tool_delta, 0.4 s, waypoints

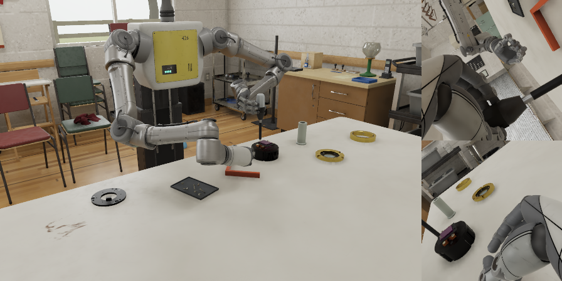R 100 488 1172, 3 43 90, 99 10 -8, 0, tips 18 39 123, 19 62 124, 7 47 80, -11 43 72. L 194 371 1375, 69 10 -71, 72 -2 70, 27, tips 15 -28 134, 25 -71 135, 7 -71 135, -11 -71 131. Base. Camera 583, -1 35 94, 100 2 0

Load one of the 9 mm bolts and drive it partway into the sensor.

R500500500500500500501t500500500i500499500m500500500r500500499 L501498500500501500485t496469489i498517494m500507498r500504499 B500500500
